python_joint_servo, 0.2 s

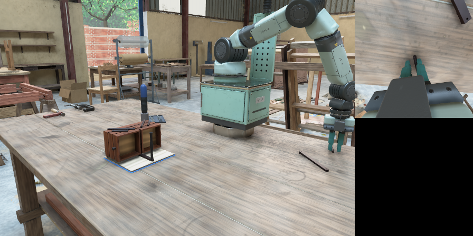R joints -76 63 28 105 -61 29 127, -58 424 18, 0 -1 -100, 32 -95 0, 18. Camera 1030 668 389, -68 -69 -26, -71 70 -1
arm.servo_j([-1.319, 1.099, 0.486, 1.833, -1.056, 0.502, 2.218])
arm.gripper.move(0.018)

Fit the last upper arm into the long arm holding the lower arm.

arm.servo_j([-1.321, 1.095, 0.477, 1.848, -1.065, 0.487, 2.229])
